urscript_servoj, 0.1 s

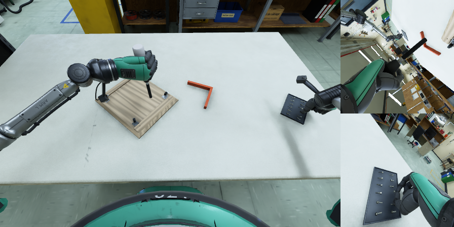R joints 18 61 -22 75 26 -60 74, 476 -604 17, 2 -3 -100, 48 -88 4, 0, tips 18 41 106, 19 54 107, 7 45 63, -10 43 56, -22 42 51. L joints 28 49 -36 114 -76 27 39, 528 58 253, 90 -42 -10, 43 90 9, 0, tips 35 -63 103, 20 -37 69, 6 -36 69, -9 -31 65, -21 -30 64. Torso joints 280. Base. Head 0 52. Camera 112 0 561, 54 0 -84, 0 -100 0
servoj([0.3108, 1.0626, -0.3854, 1.3068, 0.4454, -1.0421, 1.2865]) # right
rq_move(255) # right
set_thumb([0.018, 0.041, 0.106]) # right
set_index([0.019, 0.054, 0.107]) # right
set_middle([0.007, 0.045, 0.063]) # right
set_ring([-0.010, 0.043, 0.056]) # right
set_little([-0.022, 0.042, 0.051]) # right
servoj([0.4937, 0.8599, -0.6269, 1.9897, -1.3253, 0.4641, 0.6823]) # left
rq_move(255) # left
set_thumb([0.035, -0.063, 0.103]) # left
set_index([0.020, -0.037, 0.069]) # left
set_middle([0.006, -0.036, 0.069]) # left
set_ring([-0.009, -0.031, 0.065]) # left
set_little([-0.021, -0.030, 0.064]) # left
set_torso([0.280])
set_base([0.000, 0.000, 0.0000])
set_head([0.0012, 0.9076])

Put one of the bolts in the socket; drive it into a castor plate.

servoj([0.2713, 1.1072, -0.3512, 1.3841, 0.5118, -1.0462, 1.2752]) # right
set_thumb([0.019, 0.045, 0.103]) # right
set_index([0.020, 0.049, 0.105]) # right
set_middle([0.007, 0.045, 0.064]) # right
servoj([0.4246, 0.8080, -0.5922, 2.0024, -1.2627, 0.4331, 0.6070]) # left
set_thumb([0.035, -0.066, 0.102]) # left
set_index([0.021, -0.046, 0.056]) # left
set_middle([0.005, -0.043, 0.057]) # left
set_ring([-0.010, -0.039, 0.050]) # left
set_little([-0.022, -0.039, 0.047]) # left
set_base([0.000, 0.000, 0.0001])
set_head([0.0027, 0.9076])
